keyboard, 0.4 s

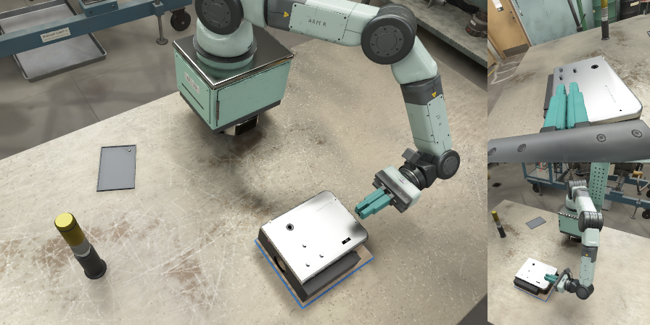R 322 695 406, -83 20 -51, -51 6 86, 6. Camera 829, 6 80 60, 100 -8 0

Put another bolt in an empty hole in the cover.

> d7 f16 w1 i2 q1 j2 x6
